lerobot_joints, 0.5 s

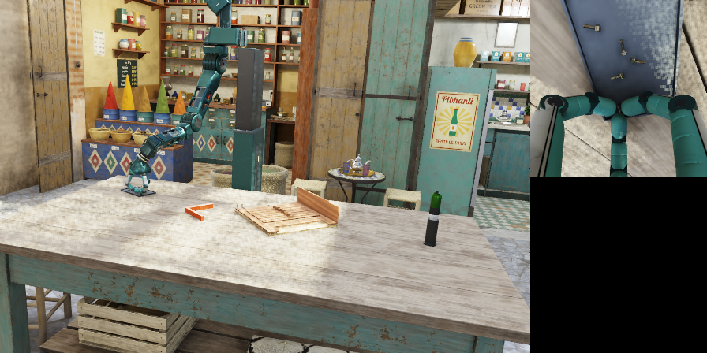R joints -72 26 54 -33 -56 -117, 269 446 11, -4 3 -100, -92 -39 3, 9, tips 0 -13 137, 11 6 137, -11 6 137. Torso joints 739. Base. Camera -733 2298 605, 21 -95 -23, -97 -23 5
{"j1.pos": -72.1, "j2.pos": 26.0, "j3.pos": 54.3, "j4.pos": -33.0, "j5.pos": -56.1, "j6.pos": -117.2, "grip.pos": 6, "thumb_x.pos": 0.0, "thumb_y.pos": -12.7, "thumb_z.pos": 136.5, "index_x.pos": 11.2, "index_y.pos": 6.4, "index_z.pos": 136.7, "middle_x.pos": -11.1, "middle_y.pos": 6.4, "middle_z.pos": 136.5, "t1.pos": 739.0, "forward.pos": 0.0, "left.pos": 0.0, "turn_left.pos": 0.0}

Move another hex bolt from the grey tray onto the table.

{"j1.pos": -71.5, "j2.pos": 26.5, "j3.pos": 50.7, "j4.pos": -33.2, "j5.pos": -52.7, "j6.pos": -115.7, "grip.pos": 6, "thumb_x.pos": 0.0, "thumb_y.pos": -12.7, "thumb_z.pos": 136.1, "index_x.pos": 11.2, "index_y.pos": 6.6, "index_z.pos": 137.0, "middle_x.pos": -11.2, "middle_y.pos": 6.6, "middle_z.pos": 136.9, "t1.pos": 738.9, "forward.pos": 0.1, "left.pos": 0.0, "turn_left.pos": 0.0}
